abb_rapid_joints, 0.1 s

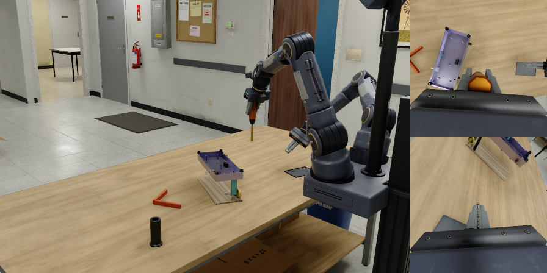R joints 44 56 25 90 18 43 22, 514 -215 132, 20 77 -61, 87 15 48, 2. L joints -31 27 -9 94 -24 46 19, 536 68 378, 39 -10 -91, -25 -97 0, 29. Torso joints 596. Base. Camera -645 1482 793, 70 -66 -28, -69 -73 1
T_ROB_R: MoveAbsJ [44.2,56.5,25.0,89.5,18.0,42.9,22.2], vmax, fine, tool0;
T_ROB_R: g_MoveTo 1.9;
T_ROB_L: MoveAbsJ [-30.7,26.7,-9.0,93.5,-24.3,45.6,19.5], vmax, fine, tool0;
T_ROB_L: g_MoveTo 29.0;
Set_torso [595.6];
Set_base [0.0,0.0,0.0];

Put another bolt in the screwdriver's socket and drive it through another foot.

T_ROB_R: MoveAbsJ [47.2,58.7,27.1,87.4,23.3,47.9,25.3], vmax, fine, tool0;
T_ROB_R: g_MoveTo 3.2;
T_ROB_L: MoveAbsJ [-33.4,31.3,-7.1,89.0,-23.7,46.9,20.6], vmax, fine, tool0;
T_ROB_L: g_MoveTo 0.3;
